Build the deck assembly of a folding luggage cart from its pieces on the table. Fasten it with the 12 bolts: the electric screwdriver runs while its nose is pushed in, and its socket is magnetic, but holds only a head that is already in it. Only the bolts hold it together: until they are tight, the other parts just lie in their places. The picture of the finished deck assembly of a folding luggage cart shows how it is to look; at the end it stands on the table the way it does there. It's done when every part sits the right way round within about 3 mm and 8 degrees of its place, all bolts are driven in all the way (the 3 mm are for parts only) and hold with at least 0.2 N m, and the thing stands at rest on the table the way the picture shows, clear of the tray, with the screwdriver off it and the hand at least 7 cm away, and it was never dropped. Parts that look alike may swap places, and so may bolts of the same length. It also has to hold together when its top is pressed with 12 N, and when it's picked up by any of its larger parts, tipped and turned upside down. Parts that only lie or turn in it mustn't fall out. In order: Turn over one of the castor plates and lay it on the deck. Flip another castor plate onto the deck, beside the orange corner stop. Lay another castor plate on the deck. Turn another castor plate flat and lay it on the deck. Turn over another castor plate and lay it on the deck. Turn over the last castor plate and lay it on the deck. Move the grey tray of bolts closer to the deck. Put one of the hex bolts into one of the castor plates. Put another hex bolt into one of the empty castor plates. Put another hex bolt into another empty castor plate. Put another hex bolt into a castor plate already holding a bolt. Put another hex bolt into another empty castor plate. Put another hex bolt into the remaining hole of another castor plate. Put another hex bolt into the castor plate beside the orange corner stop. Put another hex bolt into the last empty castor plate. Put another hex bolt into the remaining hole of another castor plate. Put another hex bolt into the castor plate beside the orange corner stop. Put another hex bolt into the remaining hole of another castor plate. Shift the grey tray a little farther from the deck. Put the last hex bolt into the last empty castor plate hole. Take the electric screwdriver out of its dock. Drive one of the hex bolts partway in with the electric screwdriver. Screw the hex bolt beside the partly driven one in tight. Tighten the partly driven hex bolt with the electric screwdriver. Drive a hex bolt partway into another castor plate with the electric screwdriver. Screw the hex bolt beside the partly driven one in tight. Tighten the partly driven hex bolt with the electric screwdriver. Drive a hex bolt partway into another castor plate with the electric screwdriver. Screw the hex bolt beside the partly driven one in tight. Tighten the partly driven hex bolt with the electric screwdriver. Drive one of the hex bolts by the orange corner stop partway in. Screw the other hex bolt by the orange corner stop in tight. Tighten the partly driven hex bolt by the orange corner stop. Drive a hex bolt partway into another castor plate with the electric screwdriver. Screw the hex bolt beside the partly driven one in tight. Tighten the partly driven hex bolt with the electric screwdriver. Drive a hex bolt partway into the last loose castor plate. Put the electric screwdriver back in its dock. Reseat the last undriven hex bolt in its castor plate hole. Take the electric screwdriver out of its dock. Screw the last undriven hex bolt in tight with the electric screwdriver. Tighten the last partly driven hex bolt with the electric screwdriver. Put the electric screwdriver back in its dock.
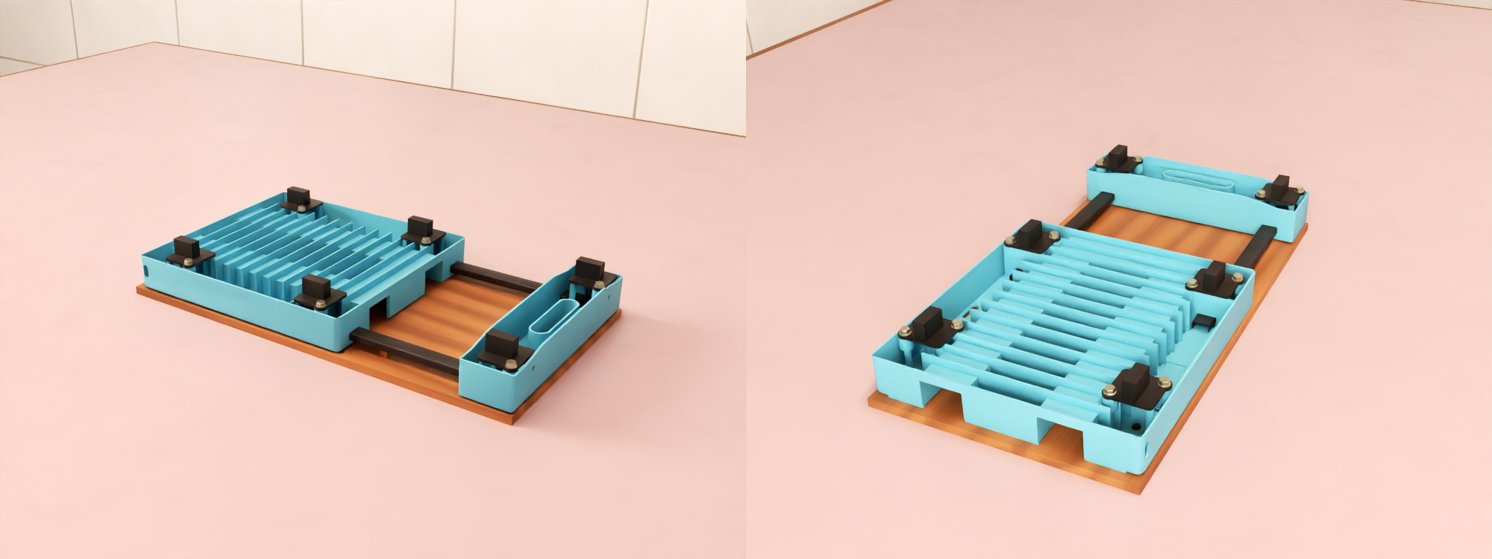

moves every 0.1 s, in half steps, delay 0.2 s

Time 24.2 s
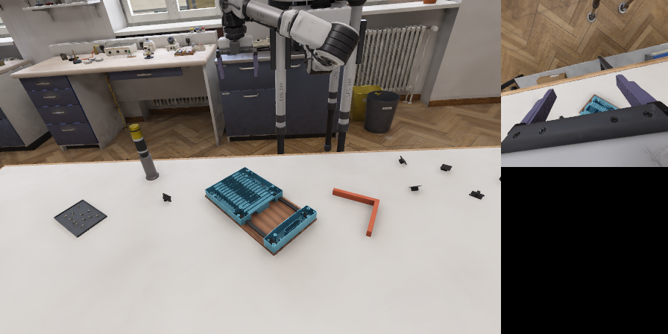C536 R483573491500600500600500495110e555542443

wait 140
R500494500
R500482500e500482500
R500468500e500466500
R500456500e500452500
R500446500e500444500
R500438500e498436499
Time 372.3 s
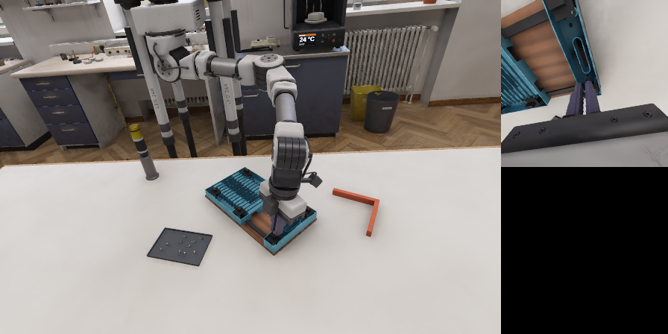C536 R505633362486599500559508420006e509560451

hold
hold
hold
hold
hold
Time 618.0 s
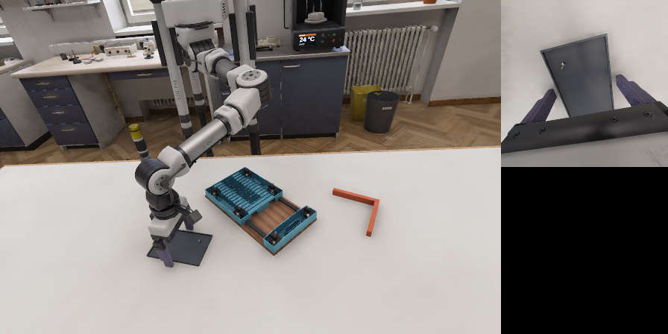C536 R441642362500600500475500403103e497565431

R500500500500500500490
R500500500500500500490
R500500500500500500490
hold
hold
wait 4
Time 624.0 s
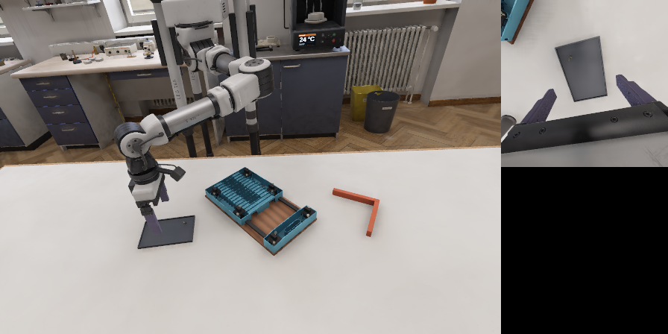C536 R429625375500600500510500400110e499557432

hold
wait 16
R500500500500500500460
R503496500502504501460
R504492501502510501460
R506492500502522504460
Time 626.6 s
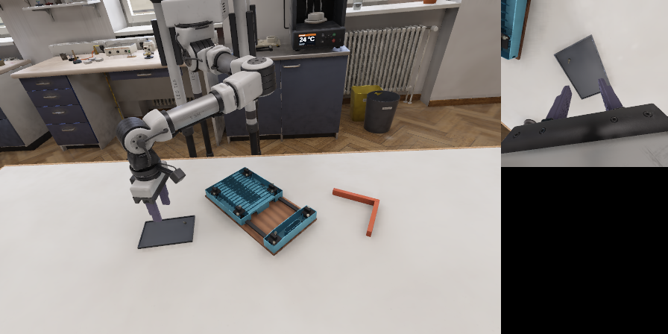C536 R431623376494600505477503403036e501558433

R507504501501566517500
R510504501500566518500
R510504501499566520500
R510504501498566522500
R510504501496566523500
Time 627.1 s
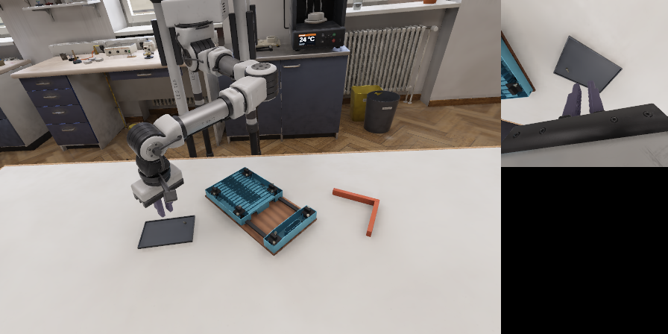C536 R433624375484598513426497433014e503563435

R510506501496564523500e500530506
R510506501495564525500
R510508501492564525500
R511508499491562526500
R510506501490562528500
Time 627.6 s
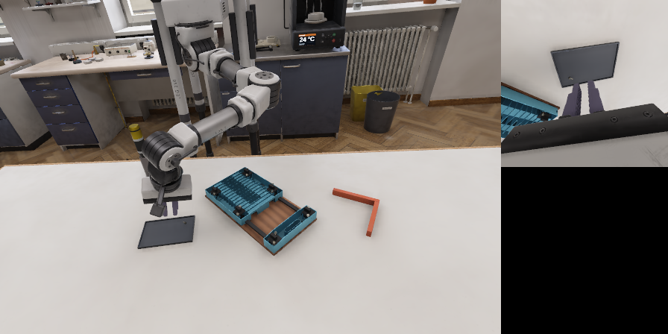C536 R436625376474594522404477486014e503569437

R510506501488562529500
R510508501487560531500
R510508501487560531500
R510506501484560531500
R510506501483558533500
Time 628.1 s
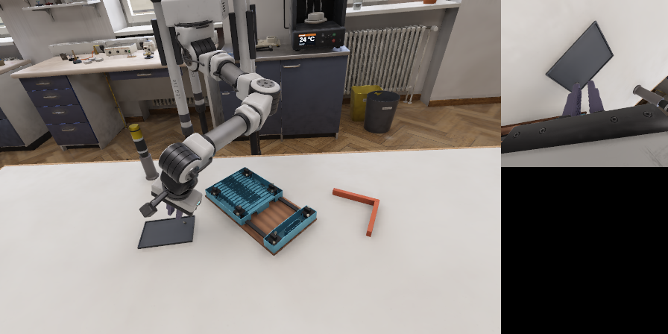C536 R438627376464588530421454541014e503575438

R512508502483556533500
R510508501482556534500
R510508501480556536500
R510510501479554537500
R510508501478552539500
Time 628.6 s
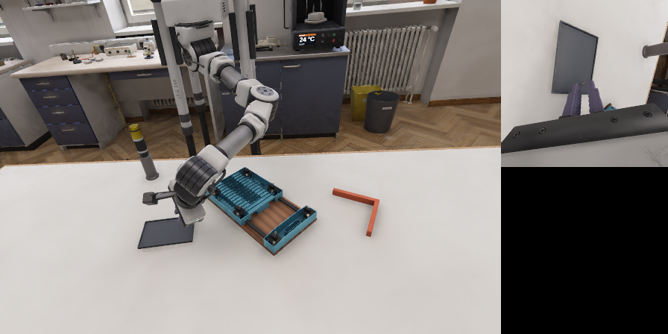C536 R441629376456581538470447579014e501580438

R510510501478552539500
R510510501475550539500
R510510501474550541500
R513510500474548541500e490506494
R510508501475544539500
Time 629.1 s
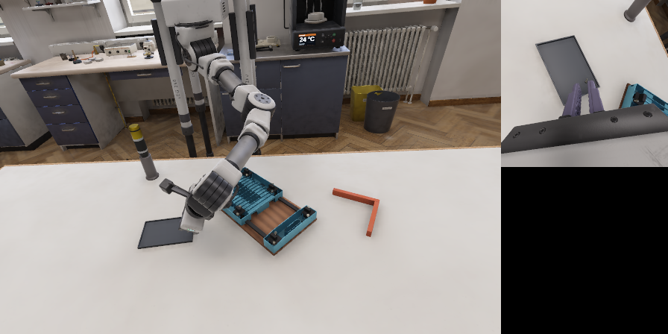C536 R444631376448573544527465590014e497585437

R508508499476538535500
R507508501483528527500
R504506501487518518500
R502502501494510510500
hold
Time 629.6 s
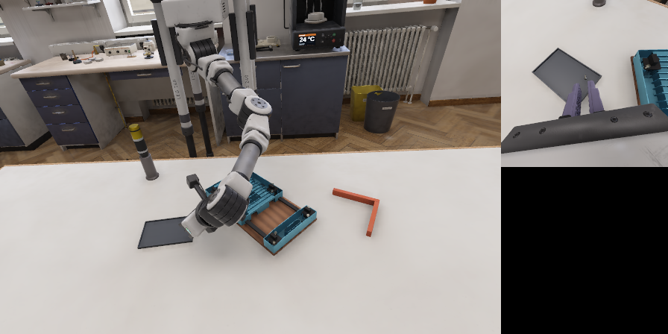C536 R447633376442565549562496578014e495587436

R500500500
hold
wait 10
R497502503
R492502506
R484506513500498500500
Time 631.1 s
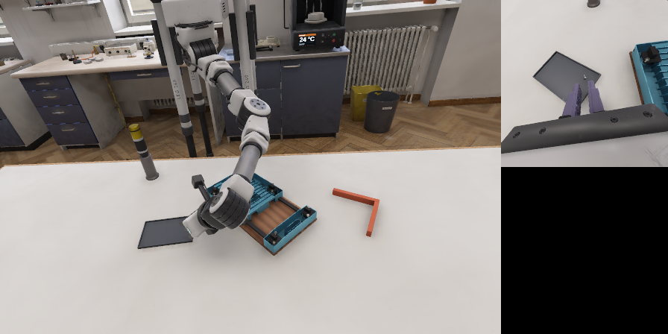C536 R447633376442564550565499576014e494587436

R476510519498496499500
R472514524
R472518524500496500500
R482520516
R491520508
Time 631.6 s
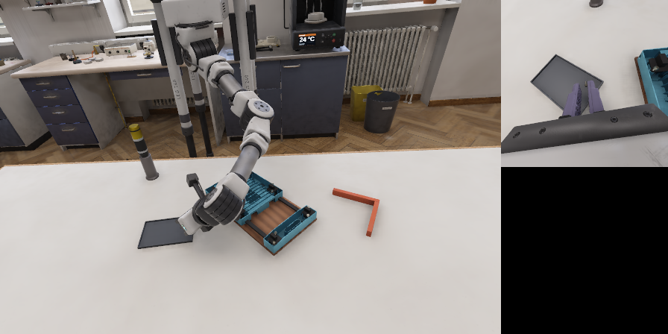C536 R441636381441565548563500577014e498592441

R499514502
R500508500
R500504500
R499504502
hold
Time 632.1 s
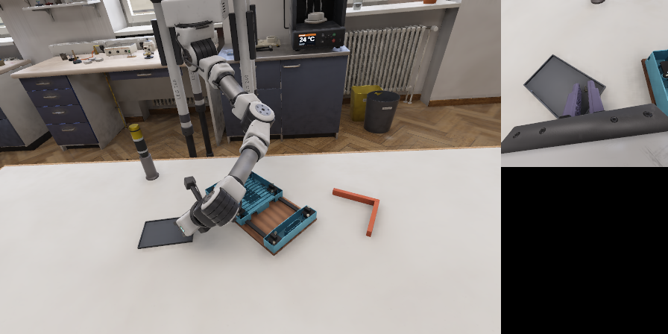C536 R439640382440565548562500578014e497594442

hold
R500500500500500500486
hold
hold
hold
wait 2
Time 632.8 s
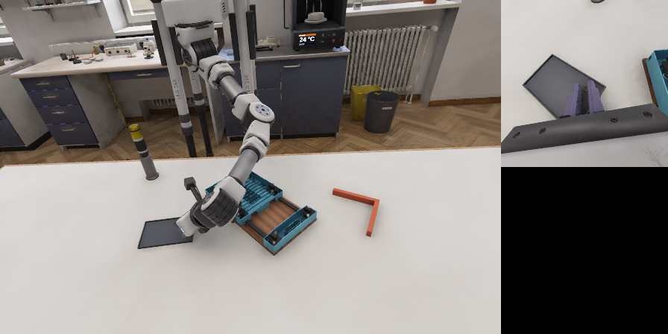C536 R439640383441565548562500578006e497594442

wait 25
R500496500
R503486500
R504470501
R506454505496502499500
R511446512483508499500e536476517
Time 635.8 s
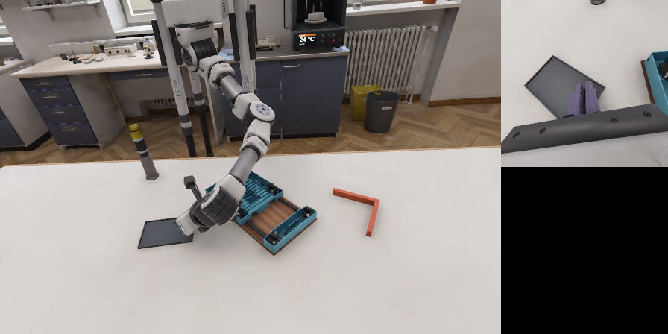C536 R440637383441565548562500578006e498593442

R518446523463520500500
R522456529450530500500
R526468532444534498500
R528480532444536495500
R528486532447538492500
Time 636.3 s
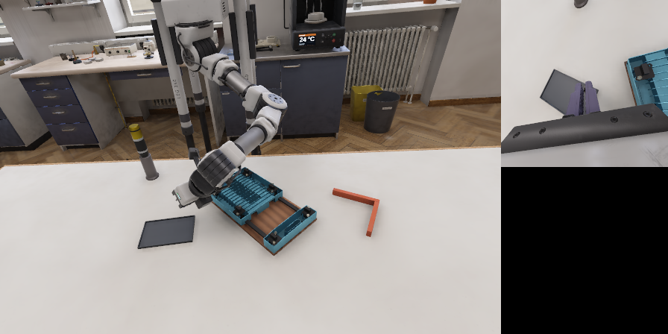C536 R444625389449580533576523561006e511588451

R527490533449540489500
R527494536451542487500
R529498537453542484500
R530500536454542483500
R530502536455544478500
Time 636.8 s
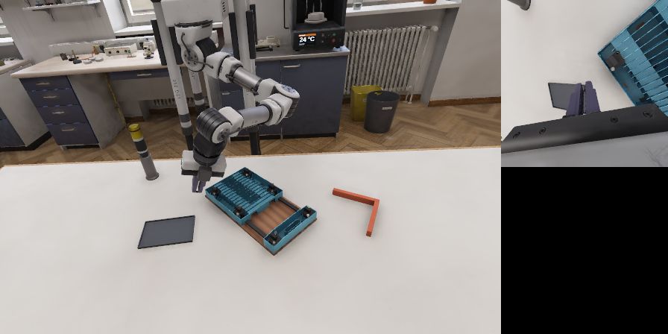C536 R452623398466594507593533515006e522588466

R532504537458544475500
R530504536461542475500
R526506532468536476500e522496558
R519506524477528481500
R513506516485520487500
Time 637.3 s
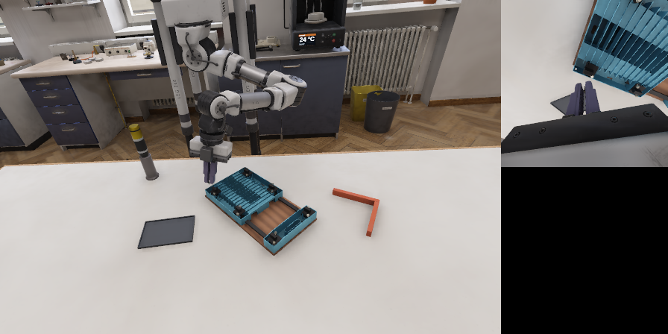C536 R460624407484597480595509469006e530586483

R508502509491512492500
hold
hold
R500502500
hold
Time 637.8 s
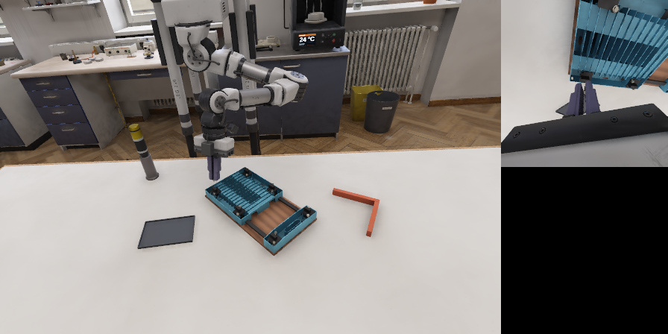C536 R462624409488596474591500460006e531585487

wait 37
R502502501
R502506504
R504516508
R504526511498500499500
R504530508
R500526506
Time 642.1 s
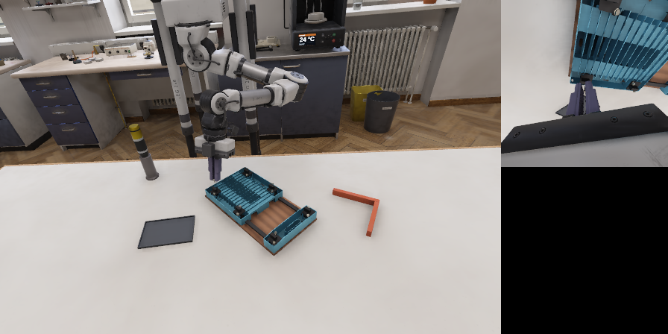C536 R462627410488596474592500460006e531586490

R500520503
R500512500e496514507
R501508498
R500506500
hold
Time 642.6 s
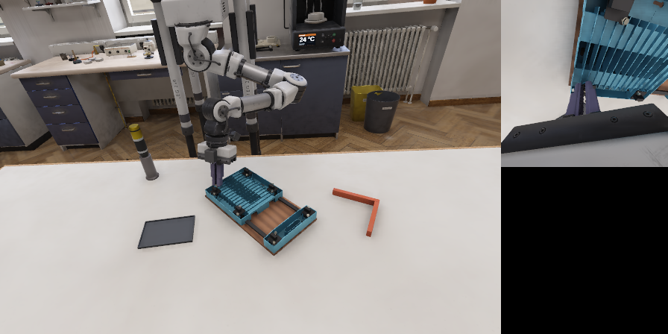C536 R462632411489596474592500460006e530589492

R500502500
hold
hold
hold
hold
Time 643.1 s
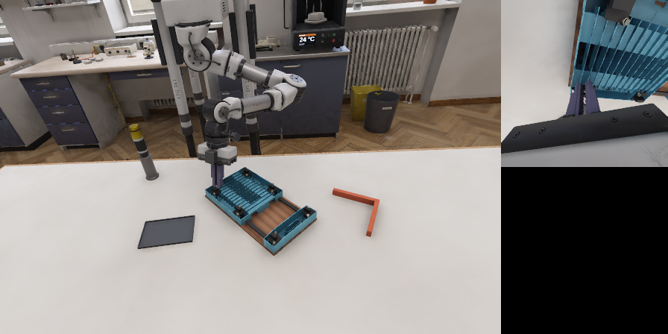C536 R462633411489596474592500460006e530589492

hold
hold
hold
hold
hold
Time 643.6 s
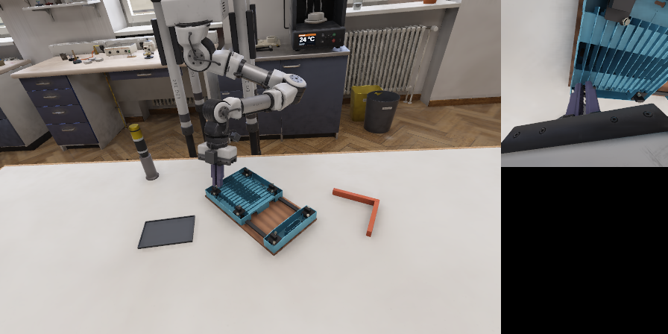C536 R462633411489596474592500460006e530589492

hold
hold
R498502499
hold
R498502496
